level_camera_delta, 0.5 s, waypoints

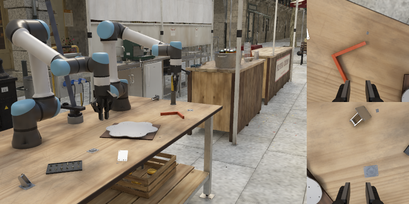R -247 394 1442, 0 100 0, -69 0 -72, 24. L 141 368 2009, -1 100 -1, -17 -1 -98, 24. Camera 576, 0 23 97, 100 2 0

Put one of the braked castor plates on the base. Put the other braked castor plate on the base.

R441605494500512500500 L577573628500471499500
